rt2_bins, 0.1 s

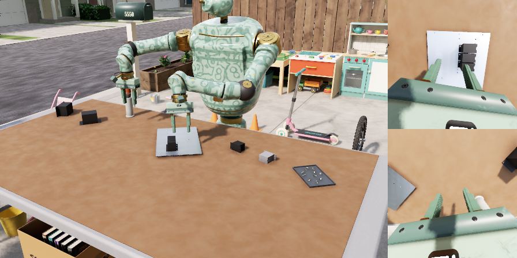R 473 -330 131, 0 0 -100, 13 -99 0, 50. L 564 43 83, 22 18 -96, 44 -90 -6, 53. Base. Camera 1745 878 662, -78 -51 -37, -54 84 -3

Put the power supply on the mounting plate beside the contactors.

0 128 128 128 128 128 128 140 126 145 130 129 137 112 133 128 128 128
